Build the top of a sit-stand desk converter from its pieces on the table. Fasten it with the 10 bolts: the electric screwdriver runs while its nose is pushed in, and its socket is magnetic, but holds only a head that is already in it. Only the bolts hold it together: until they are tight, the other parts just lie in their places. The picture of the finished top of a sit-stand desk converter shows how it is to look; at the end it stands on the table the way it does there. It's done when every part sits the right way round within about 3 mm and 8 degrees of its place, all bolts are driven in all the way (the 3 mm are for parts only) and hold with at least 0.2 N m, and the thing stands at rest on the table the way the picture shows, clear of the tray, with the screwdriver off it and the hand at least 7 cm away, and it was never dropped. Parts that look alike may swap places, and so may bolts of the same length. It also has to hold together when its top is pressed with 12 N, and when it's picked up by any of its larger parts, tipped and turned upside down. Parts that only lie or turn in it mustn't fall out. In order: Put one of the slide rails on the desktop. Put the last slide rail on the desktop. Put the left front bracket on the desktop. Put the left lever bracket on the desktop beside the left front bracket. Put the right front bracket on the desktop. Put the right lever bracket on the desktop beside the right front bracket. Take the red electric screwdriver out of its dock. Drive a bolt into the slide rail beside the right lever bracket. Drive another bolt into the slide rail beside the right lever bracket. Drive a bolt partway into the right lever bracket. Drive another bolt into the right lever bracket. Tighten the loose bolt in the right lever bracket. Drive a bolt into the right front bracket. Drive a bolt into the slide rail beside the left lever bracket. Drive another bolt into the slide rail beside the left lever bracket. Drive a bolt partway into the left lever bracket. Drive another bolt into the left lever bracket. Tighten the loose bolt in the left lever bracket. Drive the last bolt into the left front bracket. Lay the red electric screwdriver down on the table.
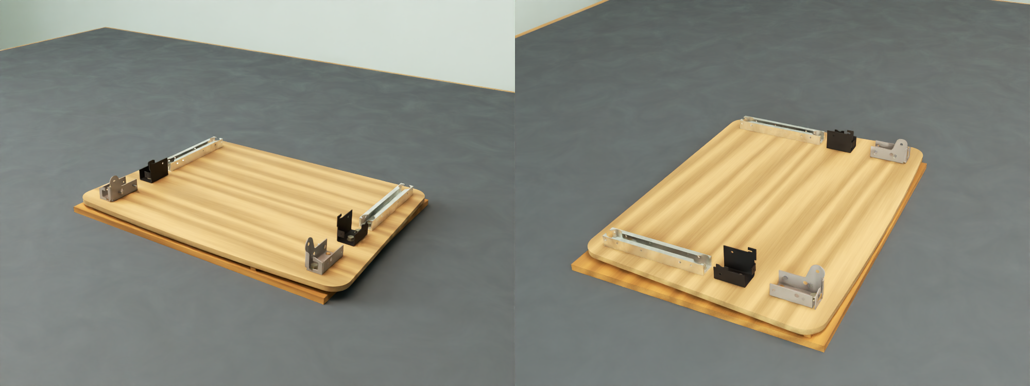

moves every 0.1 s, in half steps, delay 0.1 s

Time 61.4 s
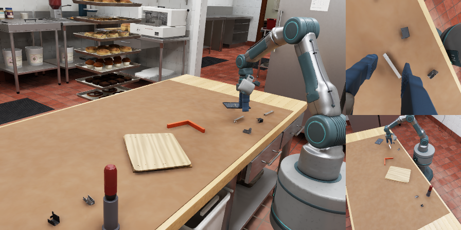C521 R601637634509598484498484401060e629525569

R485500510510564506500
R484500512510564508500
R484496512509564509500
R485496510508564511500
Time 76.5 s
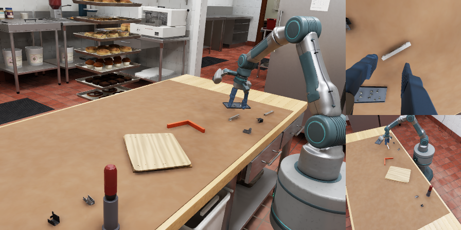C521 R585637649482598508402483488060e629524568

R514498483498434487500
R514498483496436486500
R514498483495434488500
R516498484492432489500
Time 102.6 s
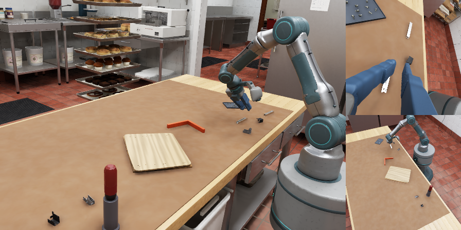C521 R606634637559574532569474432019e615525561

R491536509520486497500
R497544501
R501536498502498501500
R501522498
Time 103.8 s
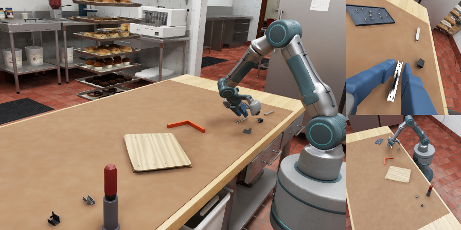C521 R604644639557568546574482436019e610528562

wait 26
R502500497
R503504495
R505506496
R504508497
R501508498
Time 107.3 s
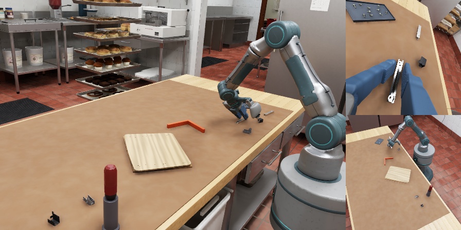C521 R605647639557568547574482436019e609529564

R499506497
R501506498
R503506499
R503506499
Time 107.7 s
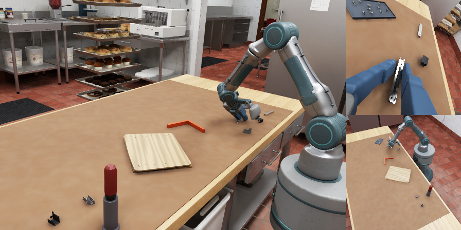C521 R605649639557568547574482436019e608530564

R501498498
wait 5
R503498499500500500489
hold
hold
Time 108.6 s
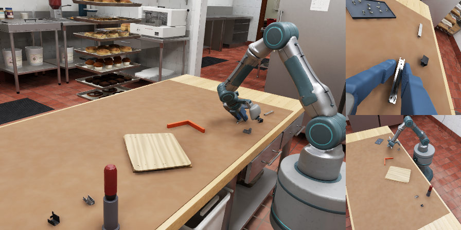C521 R605649639557568546574482436019e608530565

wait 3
R501496498
R501494498
R499488497
R499478497
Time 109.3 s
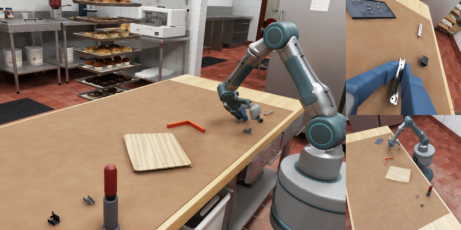C521 R605649639557568546574482436012e608530564

R501468498
R502462497
R502458497
R501462498
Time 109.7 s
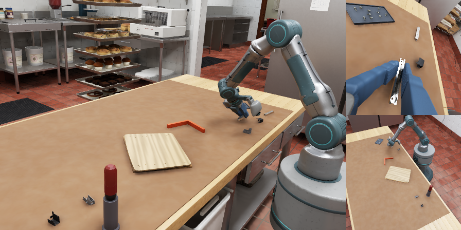C521 R605643639557568546574482436012e610527562

R503472499
R503484499
hold
hold
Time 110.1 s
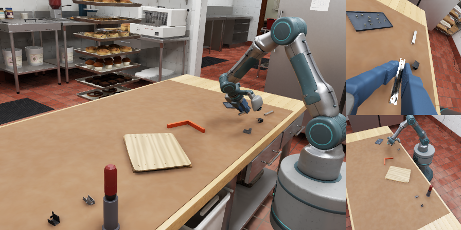C521 R605638639557568546574482436012e613525559

hold
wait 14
R497488496501500503500
R494478494500504504500
R478474486498514515500
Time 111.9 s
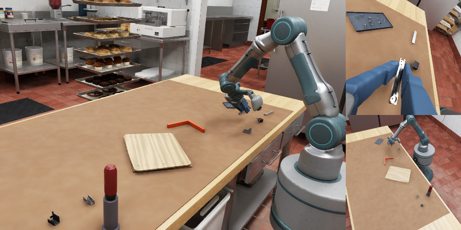C521 R605637639557568546574482436012e613524559

R459480475497526526500
R445490463495536534500
R439500457494544540500
R433504456495548543500
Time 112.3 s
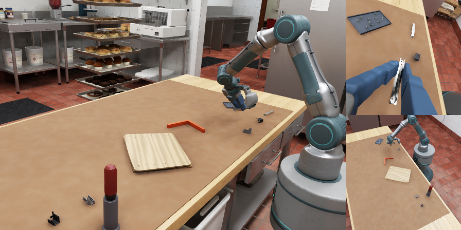C521 R598633634552578536564493424012e614523556

R430502457493550542500
R429502456492550539500
R430502454490552538500
R428500453490556538500
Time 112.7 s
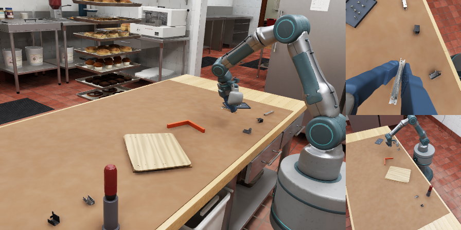C521 R583634625537592517533504406012e614523556

R427498455488560537500
R429498456488560534500
R431500455486558533500
R433500456485558531500
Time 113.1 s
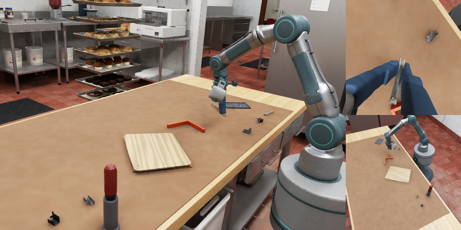C521 R567635616516599499491500400012e614523556

R435498457484560528500
R434496459483560527500
R432496458482560524500
R429498458480560523500
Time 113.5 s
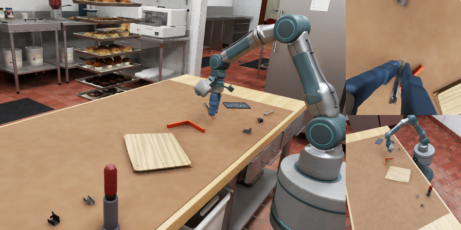C521 R553635607492599487451485414012e614522556

R429498458478560522500
R432496458477560521500
R433496460476560519500
R433496460474560518500
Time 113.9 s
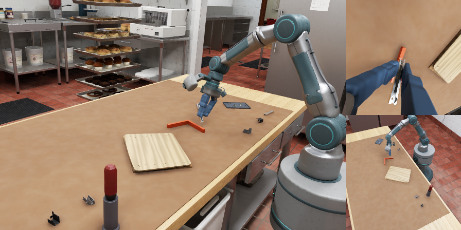C521 R538635599470593480423464446012e613522554

R431496459472560517500
R433494460473560515500
R435494461472560514500
R437494460467560514500
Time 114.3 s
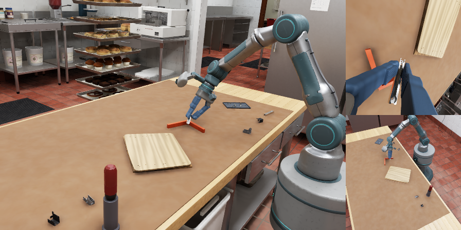C521 R523634591452585481414449491012e611522552

R436498462465560513500
R433500460464562512500
R429498458462564511500
R431496459460562510500
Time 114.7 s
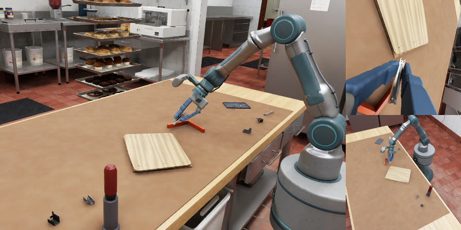C521 R508634583437576486426446541012e608523548

R434496463460560510500
R438500468463556509500
R444506469464550507500
R460518478472538505500
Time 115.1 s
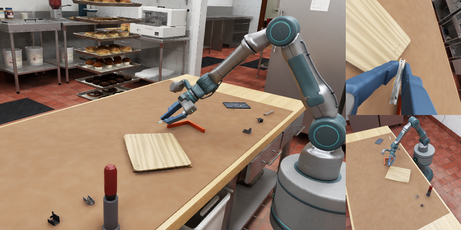C521 R493633575428569495457460581012e602524544

R477530485484524505500
R490534492494510503500
R497532496
R501524498
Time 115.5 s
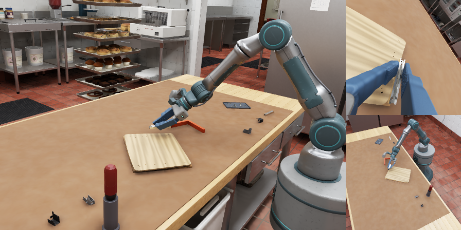C521 R486639572425566501476471593012e595528543

R503514499
R504506500
hold
hold
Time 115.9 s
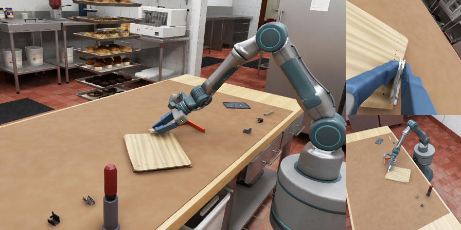C521 R486643572425566500475471593012e593530544

hold
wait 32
R501498494498500499500
R501498487
R500496479498500499500
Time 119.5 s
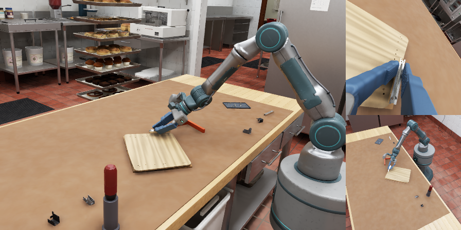C521 R486643572425566500475472593012e593530544

R499496477497500498500
R501496482
R502498492
hold
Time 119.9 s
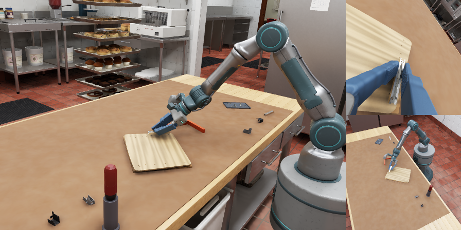C521 R486643568426567499475474593012e593529542

hold
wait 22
R503498499
R503500499498500499500
R503504499
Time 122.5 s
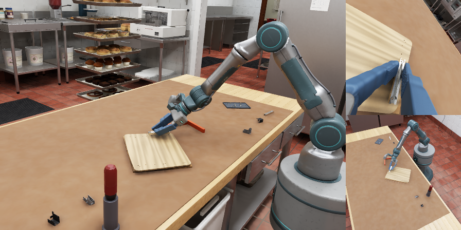C521 R486643567426567499475474593012e593529542

R504504500
R504504500
R503504499
hold
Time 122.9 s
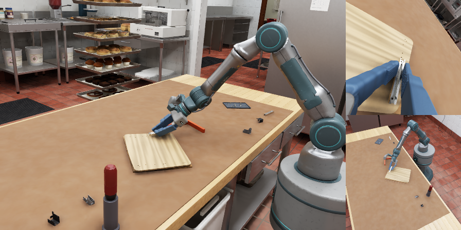C521 R486645567426567498475475593012e592530542

R502500501
hold
R502500501
R500500500
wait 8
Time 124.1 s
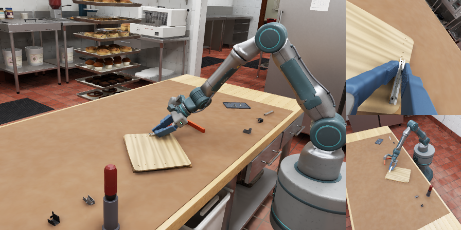C521 R486645567426568498475475593012e592530542

hold
hold
hold
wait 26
R503498499499500502514
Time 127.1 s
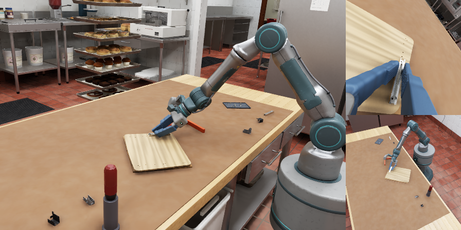C521 R486645567426568498475475593012e592530542

R503498499499500502507
hold
hold
R501500498
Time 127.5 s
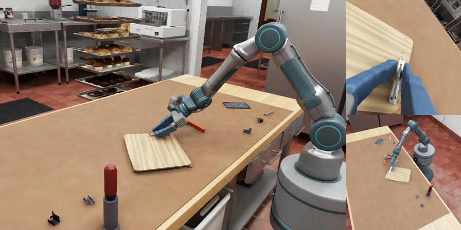C521 R486645568426567498475475594018e592530543

hold
hold
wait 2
R500498500
R499490502
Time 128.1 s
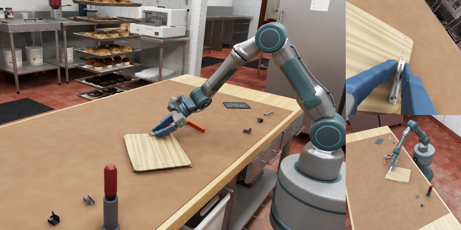C521 R486645568426567498475475594018e592530543

R499476502
R500464500
R503460499
R503468499
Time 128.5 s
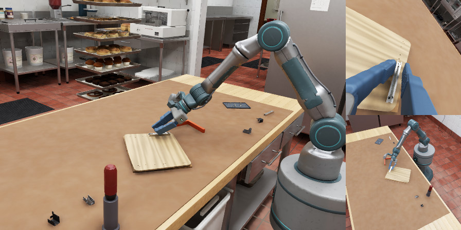C521 R486640568426567498475475594019e594528542

R502482501
hold
hold
hold
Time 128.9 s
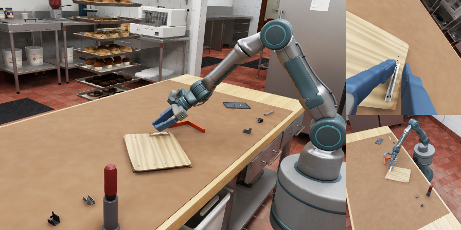C521 R486637568426567498475475594019e596527541

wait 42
R503496499500500500540
R506488501502500501540
R514478508504498500539
R537474523509490500500
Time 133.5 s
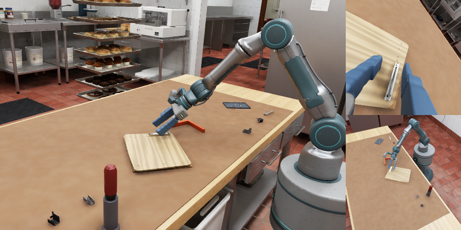C521 R486636568426567498475474593061e597526541

R560476540515484502500
R577484554521478503500
R585492561525476500500
R587496562523476499500
